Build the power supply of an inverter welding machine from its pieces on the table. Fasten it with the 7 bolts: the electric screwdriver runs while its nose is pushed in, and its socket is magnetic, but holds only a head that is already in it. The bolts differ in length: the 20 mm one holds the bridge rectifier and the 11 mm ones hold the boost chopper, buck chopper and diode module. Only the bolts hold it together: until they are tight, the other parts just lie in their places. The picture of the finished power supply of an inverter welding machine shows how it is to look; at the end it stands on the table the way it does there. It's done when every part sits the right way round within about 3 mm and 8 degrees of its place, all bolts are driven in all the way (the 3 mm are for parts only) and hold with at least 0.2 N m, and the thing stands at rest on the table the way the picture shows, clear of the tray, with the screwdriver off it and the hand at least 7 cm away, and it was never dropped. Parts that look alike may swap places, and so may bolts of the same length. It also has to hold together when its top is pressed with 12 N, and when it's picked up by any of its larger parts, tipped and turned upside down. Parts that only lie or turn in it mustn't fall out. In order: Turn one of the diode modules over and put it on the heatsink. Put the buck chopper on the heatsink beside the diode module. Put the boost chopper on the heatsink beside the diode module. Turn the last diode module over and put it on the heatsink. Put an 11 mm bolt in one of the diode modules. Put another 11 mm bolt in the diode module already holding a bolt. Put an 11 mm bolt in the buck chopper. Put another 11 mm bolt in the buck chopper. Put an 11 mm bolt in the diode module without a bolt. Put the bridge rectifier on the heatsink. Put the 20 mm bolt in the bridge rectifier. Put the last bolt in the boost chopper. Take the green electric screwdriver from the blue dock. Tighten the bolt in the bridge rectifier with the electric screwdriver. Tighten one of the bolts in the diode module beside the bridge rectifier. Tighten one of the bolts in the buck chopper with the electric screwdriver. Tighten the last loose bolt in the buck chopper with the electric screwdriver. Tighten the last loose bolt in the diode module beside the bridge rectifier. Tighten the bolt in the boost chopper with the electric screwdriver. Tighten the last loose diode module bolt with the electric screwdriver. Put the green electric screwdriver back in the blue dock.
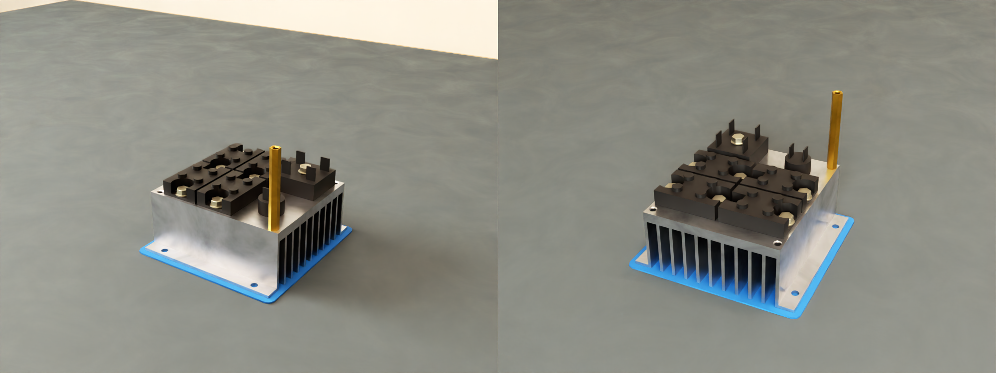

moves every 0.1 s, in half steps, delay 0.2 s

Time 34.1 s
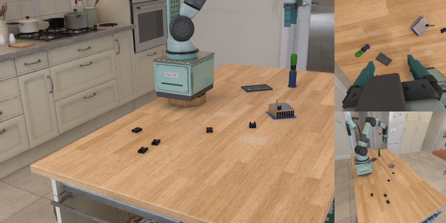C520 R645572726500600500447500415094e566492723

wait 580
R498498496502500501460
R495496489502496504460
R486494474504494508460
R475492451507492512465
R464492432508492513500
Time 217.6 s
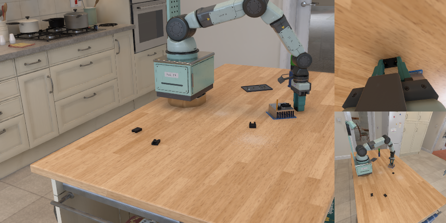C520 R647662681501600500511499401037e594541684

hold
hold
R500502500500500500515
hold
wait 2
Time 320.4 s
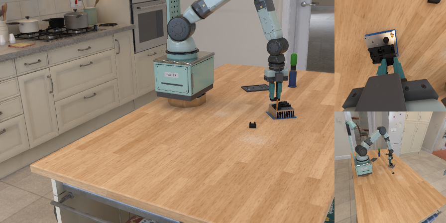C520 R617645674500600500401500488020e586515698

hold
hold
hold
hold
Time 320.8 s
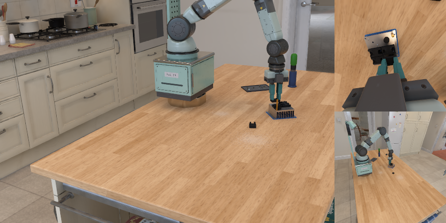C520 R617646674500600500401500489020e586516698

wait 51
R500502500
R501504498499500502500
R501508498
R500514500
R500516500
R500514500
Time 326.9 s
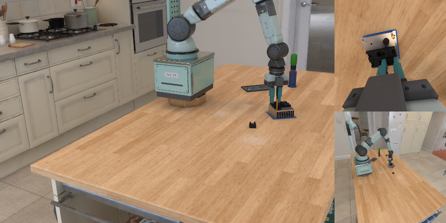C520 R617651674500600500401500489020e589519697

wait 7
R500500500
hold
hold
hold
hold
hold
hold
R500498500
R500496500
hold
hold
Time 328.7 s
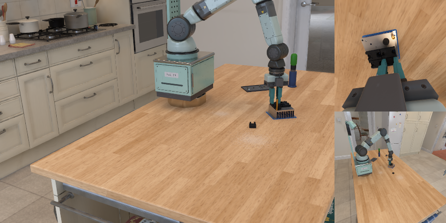C520 R617651674500600500401500489020e588519697

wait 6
R500502500
hold
hold
hold
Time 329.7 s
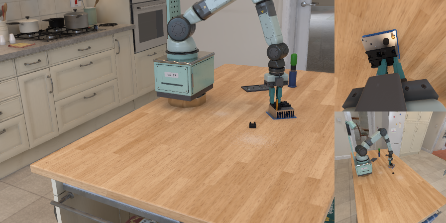C520 R617651674500600500401500489020e588519697

hold
R500500500499500502514
R500500500499500502507
hold
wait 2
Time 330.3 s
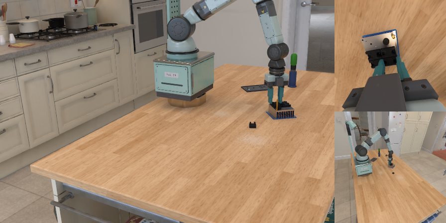C520 R617651674499600499401499489033e589519698

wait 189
R500492500500502500500
R499484504500504500500
R501472520500508500500
R502464543500514500487
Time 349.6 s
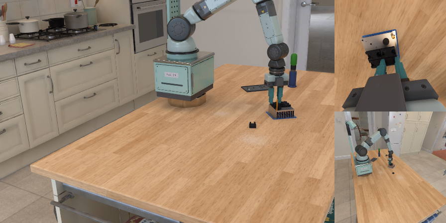C520 R617649674499600499401499490027e588518698

R504464568501520498500
R504472590500522500500
R504480604500522500500
R502486608500520500500
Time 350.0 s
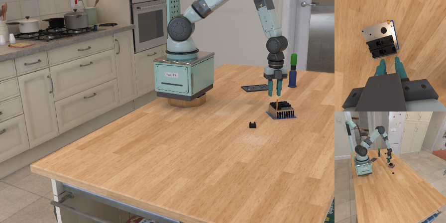C520 R618643685500600500400500502017e586511710

R497492607502520501500
R497492611500520500500
R493496609500520500500
R492500604500520500500
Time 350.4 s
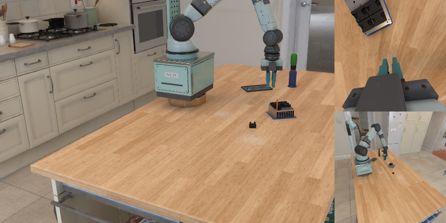C520 R618640708499600500401499517014e584508728

R488504606500520500500
R483506607500520500500
R478508606500520500500
R478510606500520500500
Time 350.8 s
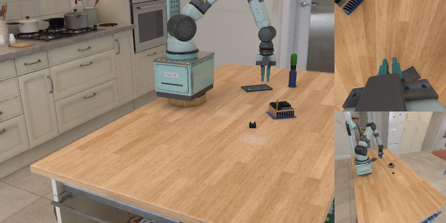C520 R617640728500600500404500530014e582508741

R475516604501520498500
R473522603501520498500
R473526588502520501500
R475530582502520501500
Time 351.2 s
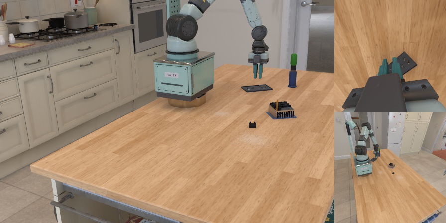C520 R612643754500600500411500546014e575512762

R478534567500518500500
R483534546500514500500
R488532528500512500500
R495524514501508498500
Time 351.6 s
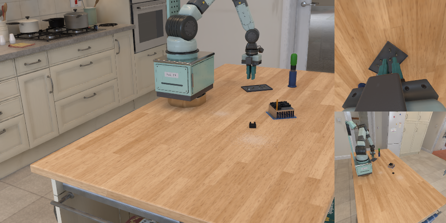C520 R608648769500600500417500556014e572516771

R499514504
R500506500
hold
hold
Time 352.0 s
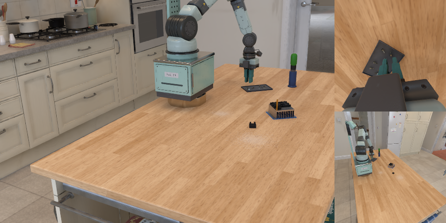C520 R606654773500600500421500561014e573520774

hold
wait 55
R501504503
R501510506
R503518509500502500500
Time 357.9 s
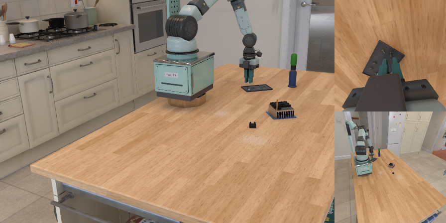C520 R606654773500600500421500561014e573520774

R504524512
R503526509
R499524504
R499518502
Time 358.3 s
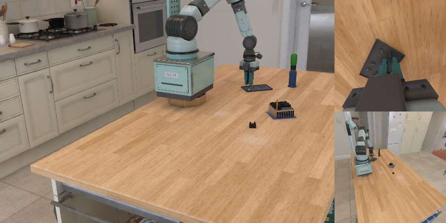C520 R607659775500600500421500562014e575525776

R500512500
R501506498
R501504498
R500502500
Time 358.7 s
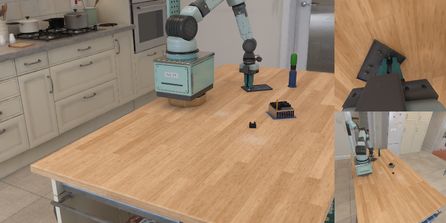C520 R607662775500600500421500562014e577527776

hold
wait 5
R502500501
hold
hold
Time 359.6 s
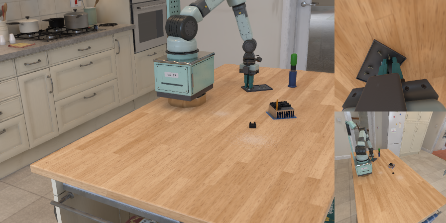C520 R607662775500600500421500562014e577527776

hold
hold
hold
R500500500500500500486
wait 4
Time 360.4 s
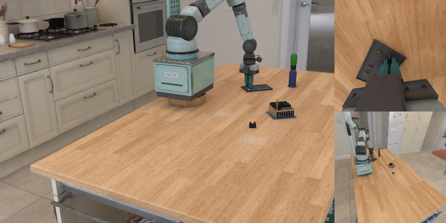C520 R607662775500600500421500562007e577527776

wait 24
R499496502
R499488502
R501476498503494499500
R505460493505484496500
R506452487509474494500
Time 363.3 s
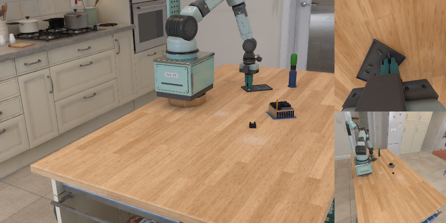C520 R607661775500600500421500562006e576526776

R508454481512468493500
R511460473513466495500
R511466469513466495500
R514470466515466496500
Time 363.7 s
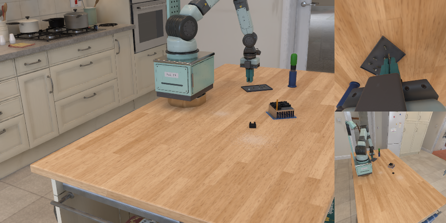C520 R608651772504600508410500544006e579514759

R516472462514466497500
R515474460514466497500
R515478457516464499500
R516480455516464499500
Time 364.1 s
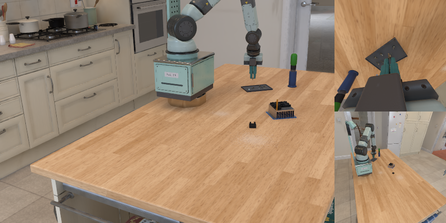C520 R611645765504598518403500524006e583510744

R516482452514464500500
R516484452515466503500
R517488451515466503500
R517488451515466503500
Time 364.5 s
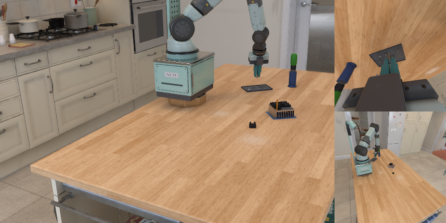C520 R614640755498595530400500494006e586509721

R518488449515466503500
R516490448515466506500
R512492450514466507500
R512492447513464506500
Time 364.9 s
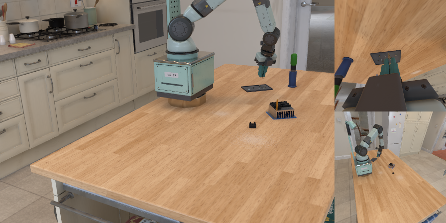C520 R618637744487591539405500469006e587513709

R513492446513464506500
R512494443512466508500
R511494445510466510500
R511496442512466511500
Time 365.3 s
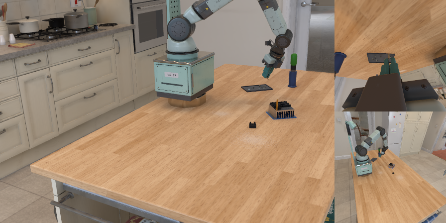C520 R620636734474587542415500447006e589517702

R511496442511464512500
R510496444509464511500
R507496447509466511500
R507498447508466513500
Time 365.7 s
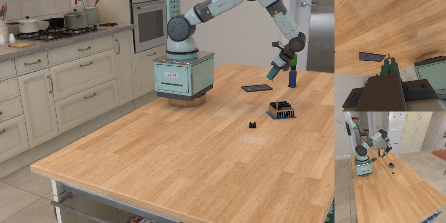C520 R622634720455580540434500425006e594529696

R507500444507464512500
R506502446505464513500
R505502443505464513500
R504502445504466515500
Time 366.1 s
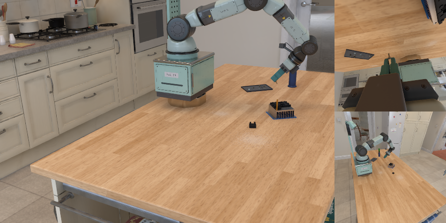C520 R624634708439573531455500411006e598540694

R504502445504466515500
R502504448501464516500
R500504447501464516500
R498504446501464516500
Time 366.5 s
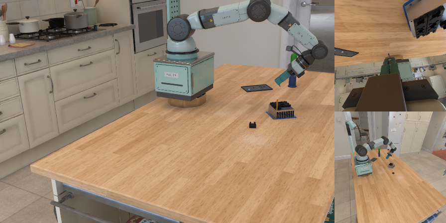C520 R624634697427566518476500403006e601549695

R499506448500466514500
R499508448498464513500
R498510450497464515500
R497512452497464515500
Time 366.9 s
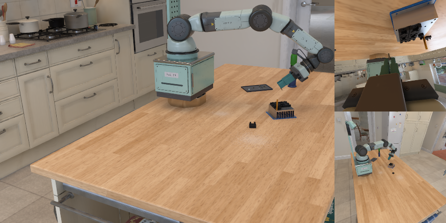C520 R624635684417556496505500400006e603561698

R496512456497464515500
R497512459495464514500
R497514462494466513500
R498518464494466513500
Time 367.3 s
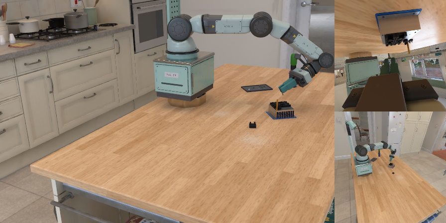C520 R623637674416547473531500405006e605567702

R498520472494466513500
R498520482493470510500
R500516490494480505500
R501512496498488503500
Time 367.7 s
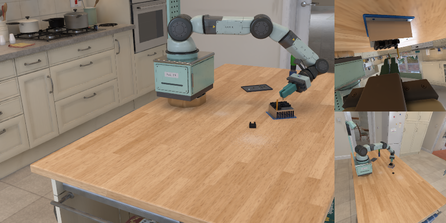C520 R623641667421537451553500415006e605569706

R499506497499496502500
hold
hold
hold
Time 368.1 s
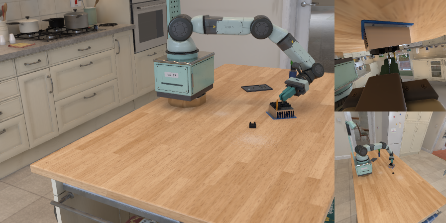C520 R623643666424534444559500420006e606570708

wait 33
R500502500
R499506502
R499510502
R497512501
R498512499
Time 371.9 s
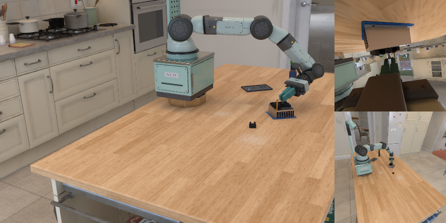C520 R622644667424534444559500419006e606571708

R500510500
R500508500
R500506500
R500506500
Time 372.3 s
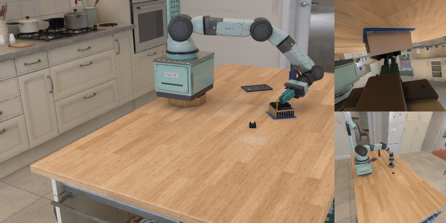C520 R622646667424534444559500419006e606573708

hold
hold
R500502500
hold
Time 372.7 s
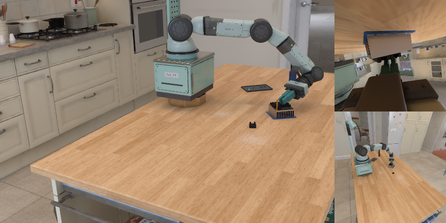C520 R622647667424534444559500419006e606574708

hold
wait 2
R500500500500500500514
R500500500500500500504
hold
